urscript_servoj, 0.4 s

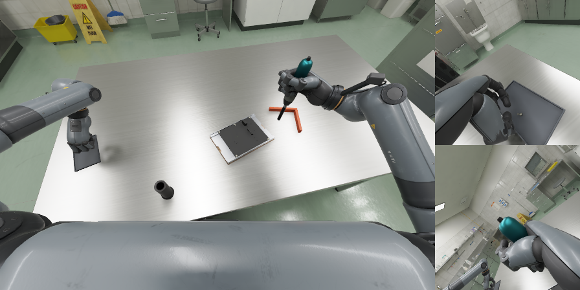R joints -6 51 9 125 127 -48 30, 472 -159 319, -22 98 1, 98 21 1, 0, tips 38 59 105, 24 38 69, 6 37 69, -13 33 63. L joints 40 74 -58 82 86 -102 -157, 450 524 41, 7 18 -98, 99 8 9, 1, tips 18 -34 107, 25 -59 109, 6 -44 75, -13 -40 67. Torso joints 634. Base. Head 0 60. Camera 118 0 612, 50 0 -87, 0 -100 0
servoj([-0.0964, 0.8892, 0.1613, 2.1791, 2.2122, -0.8382, 0.5271]) # right
rq_move(255) # right
set_thumb([0.038, 0.059, 0.105]) # right
set_index([0.024, 0.038, 0.069]) # right
set_middle([0.006, 0.037, 0.069]) # right
set_ring([-0.013, 0.033, 0.063]) # right
servoj([0.6901, 1.2852, -1.0094, 1.4226, 1.5007, -1.7826, -2.7346]) # left
rq_move(253) # left
set_thumb([0.018, -0.034, 0.107]) # left
set_index([0.025, -0.059, 0.109]) # left
set_middle([0.006, -0.044, 0.075]) # left
set_ring([-0.013, -0.040, 0.067]) # left
set_torso([0.634])
set_base([0.000, 0.000, 0.0000])
set_head([-0.0017, 1.0459])

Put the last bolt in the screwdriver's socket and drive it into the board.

servoj([-0.0959, 0.8943, 0.1619, 2.1819, 2.2087, -0.8373, 0.5296]) # right
set_thumb([0.037, 0.061, 0.104]) # right
set_index([0.024, 0.047, 0.056]) # right
set_middle([0.008, 0.044, 0.059]) # right
set_ring([-0.012, 0.042, 0.055]) # right
servoj([0.6872, 1.2767, -1.0134, 1.4076, 1.4940, -1.7750, -2.7433]) # left
set_middle([0.006, -0.044, 0.074]) # left
set_ring([-0.013, -0.040, 0.066]) # left
set_base([0.000, 0.000, -0.0003])
set_head([-0.0037, 1.0456])
